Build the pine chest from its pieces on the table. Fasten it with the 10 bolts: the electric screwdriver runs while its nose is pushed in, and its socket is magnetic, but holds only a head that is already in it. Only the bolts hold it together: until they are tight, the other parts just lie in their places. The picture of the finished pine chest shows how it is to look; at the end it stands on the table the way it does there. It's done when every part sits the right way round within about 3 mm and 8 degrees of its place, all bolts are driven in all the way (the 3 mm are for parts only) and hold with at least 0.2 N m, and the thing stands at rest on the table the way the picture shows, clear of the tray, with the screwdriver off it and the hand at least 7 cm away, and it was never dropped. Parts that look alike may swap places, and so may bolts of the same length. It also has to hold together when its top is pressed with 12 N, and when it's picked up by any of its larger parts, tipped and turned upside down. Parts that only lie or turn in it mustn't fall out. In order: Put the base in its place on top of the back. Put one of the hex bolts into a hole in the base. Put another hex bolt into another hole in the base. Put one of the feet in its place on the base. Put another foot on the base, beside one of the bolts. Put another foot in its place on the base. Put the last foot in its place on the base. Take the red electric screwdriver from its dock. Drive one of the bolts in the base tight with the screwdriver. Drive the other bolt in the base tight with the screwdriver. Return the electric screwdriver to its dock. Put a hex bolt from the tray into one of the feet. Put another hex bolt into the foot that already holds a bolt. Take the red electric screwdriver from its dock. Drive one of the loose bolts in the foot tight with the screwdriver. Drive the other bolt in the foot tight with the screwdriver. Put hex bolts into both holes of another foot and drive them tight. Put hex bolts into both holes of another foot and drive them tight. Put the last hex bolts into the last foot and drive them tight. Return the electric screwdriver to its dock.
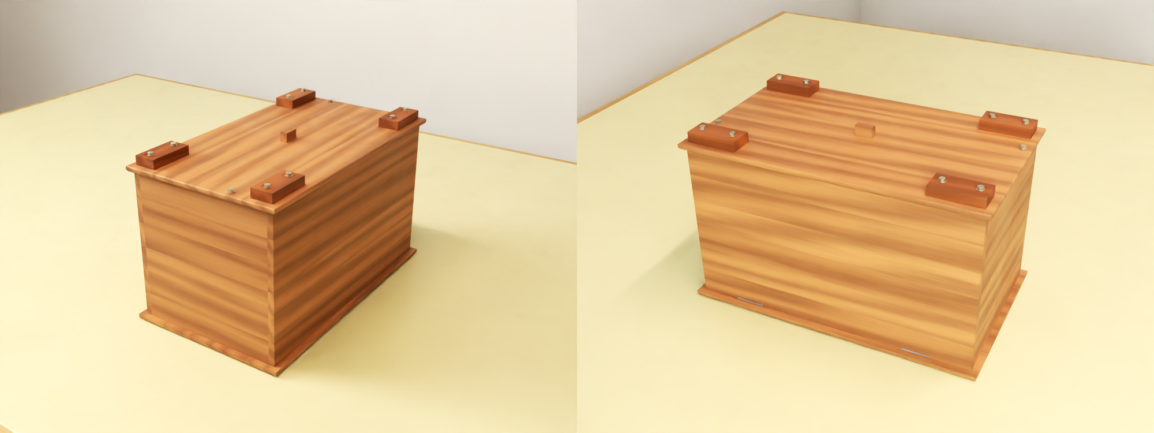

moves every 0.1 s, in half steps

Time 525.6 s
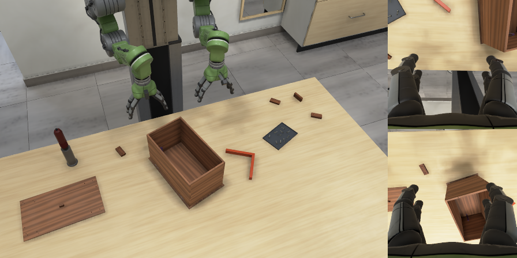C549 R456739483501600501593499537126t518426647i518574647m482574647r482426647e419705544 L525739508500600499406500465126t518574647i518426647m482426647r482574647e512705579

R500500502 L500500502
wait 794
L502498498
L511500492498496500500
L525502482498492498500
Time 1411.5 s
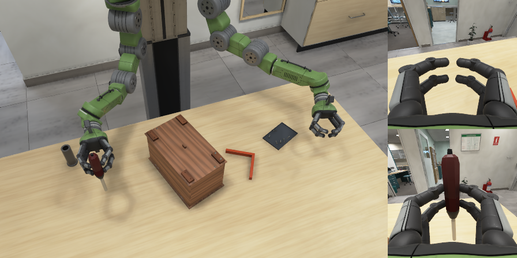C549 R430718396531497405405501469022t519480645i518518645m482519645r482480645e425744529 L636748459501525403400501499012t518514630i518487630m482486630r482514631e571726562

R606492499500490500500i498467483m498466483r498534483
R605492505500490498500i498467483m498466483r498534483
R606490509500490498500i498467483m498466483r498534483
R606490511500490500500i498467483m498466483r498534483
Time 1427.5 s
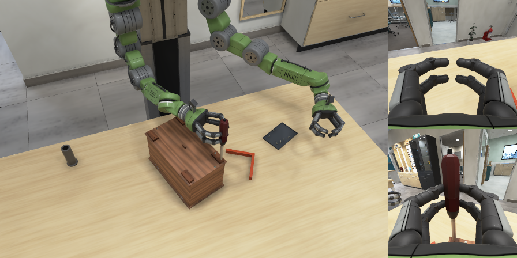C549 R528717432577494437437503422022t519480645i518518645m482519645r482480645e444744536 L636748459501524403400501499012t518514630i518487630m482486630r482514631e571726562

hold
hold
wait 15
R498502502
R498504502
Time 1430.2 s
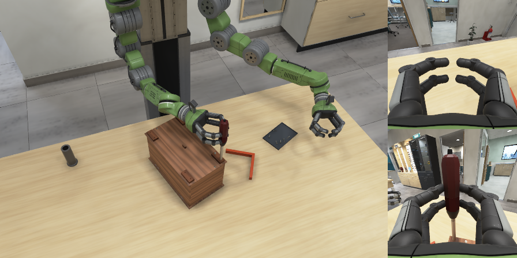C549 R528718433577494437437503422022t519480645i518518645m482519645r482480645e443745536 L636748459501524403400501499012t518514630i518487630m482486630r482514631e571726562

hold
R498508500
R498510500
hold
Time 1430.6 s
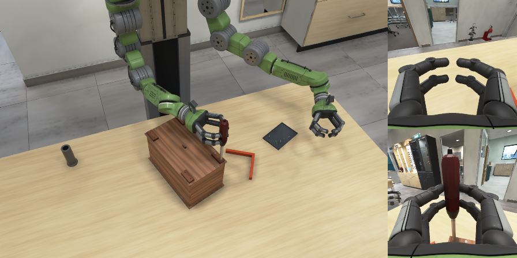C549 R528718433577494437437503422022t519480645i518518645m482519645r482480645e443745536 L636748459501524403400501499012t518514630i518487630m482486630r482514631e571726562

hold
hold
hold
hold
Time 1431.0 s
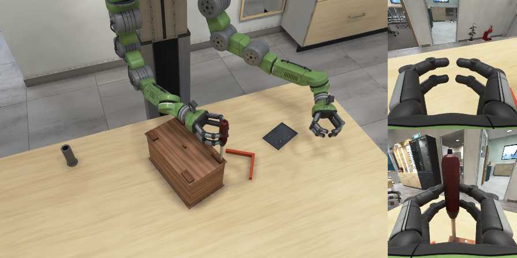C549 R528718433577494437437503422022t519480645i518518645m482519645r482480645e443745536 L636748459501524403400501499012t518514630i518487630m482486630r482514631e571726562

hold
hold
hold
hold
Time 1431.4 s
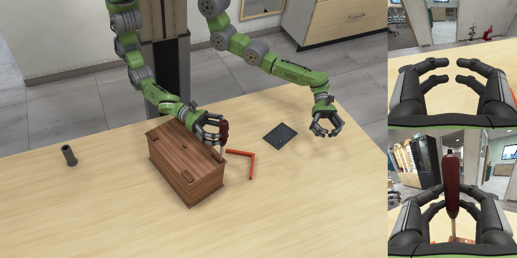C549 R528718433577494437437503422022t519480645i518518645m482519645r482480645e443745536 L636748459501524403400501499012t518514630i518487630m482486630r482514631e571726562

hold
hold
hold
hold
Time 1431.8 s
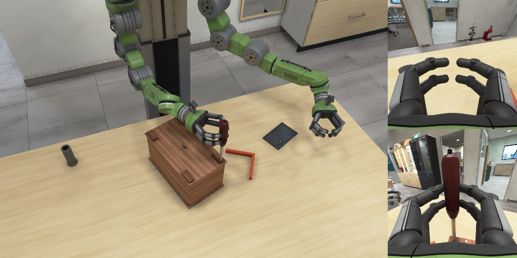C549 R528718433577494437437503422022t519480645i518518645m482519645r482480645e443745536 L636748459501524403400501499012t518514630i518487630m482486630r482514631e571726562

hold
hold
hold
hold
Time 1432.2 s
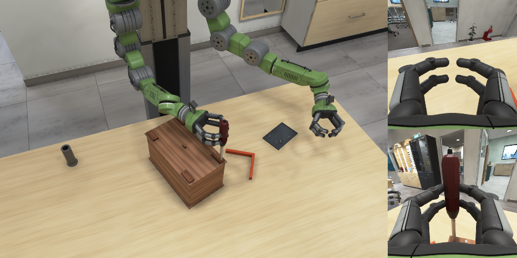C549 R528718433577494437437503422022t519480645i518518645m482519645r482480645e443745536 L636748459501524403400501499012t518514630i518487630m482486630r482514631e571726562

hold
hold
hold
hold
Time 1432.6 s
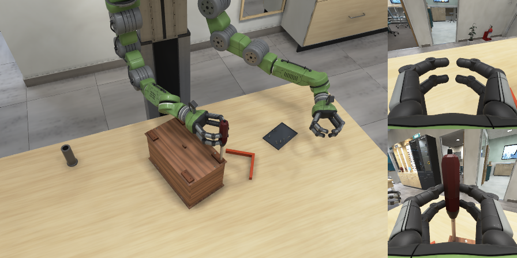C549 R528718433577494437437503422022t519480645i518518645m482519645r482480645e443745536 L636748459501524403400501499012t518514630i518487630m482486630r482514631e571726562

hold
hold
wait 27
R498508502
R498510502
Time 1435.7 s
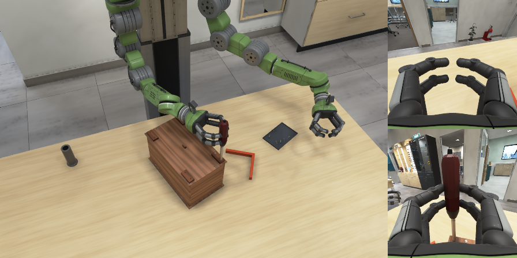C549 R528718433577494437437503422022t519480645i518518645m482519645r482480645e443745536 L636748459501524403400501499012t518514630i518487630m482486630r482514631e571726562

hold
hold
R498510500
hold
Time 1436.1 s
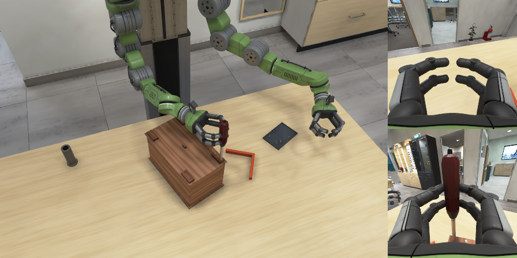C549 R528719433577494437437503422022t519480645i518518645m482519645r482480645e443745536 L636748459501524403400501499012t518514630i518487630m482486630r482514631e571726562

hold
R498510502
hold
hold
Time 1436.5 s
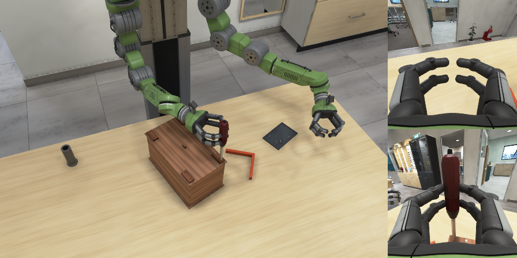C549 R528719433577494437437503422022t519480645i518518645m482519645r482480645e443745537 L636748459501524403400501499012t518514630i518487630m482486630r482514631e571726562

R498510500
hold
R498512502
hold
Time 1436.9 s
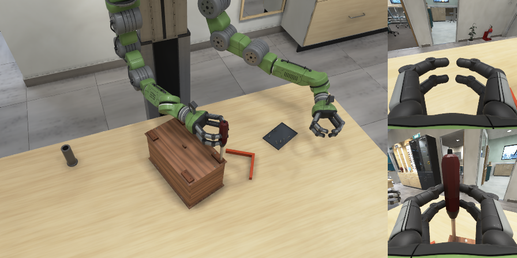C549 R528719433577494437437503422022t519480645i518518645m482519645r482480645e443746537 L636748459501524403400501499012t518514630i518487630m482486630r482514631e571726562

hold
Ri500467482
hold
hold
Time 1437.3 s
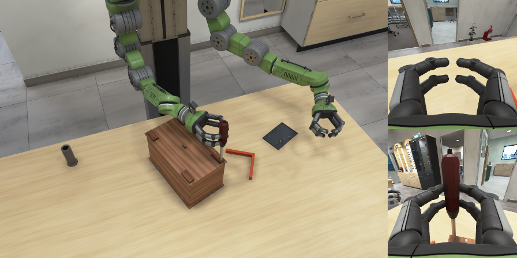C549 R528719433577494437437503422022t519480645i518518645m482519645r482480645e443746537 L636748459501524403400501499012t518514630i518487630m482486630r482514631e571726562

R498510500
hold
hold
hold
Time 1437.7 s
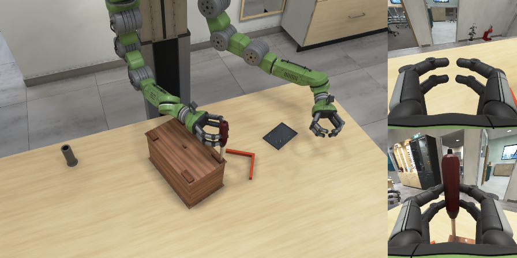C549 R528719433577494437437503422022t519480645i518518645m482519645r482480645e443746537 L636748459501524403400501499012t518514630i518487630m482486630r482514631e571726562

hold
R498510502
hold
hold
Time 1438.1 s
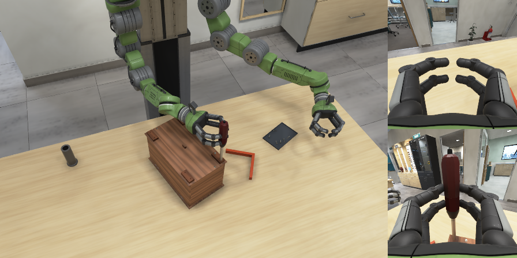C549 R528720433577494437437503422022t519480645i518518645m482519645r482480645e443746537 L636748459501524403400501499012t518514630i518487630m482486630r482514631e571726562

R498510500
hold
hold
R498510502
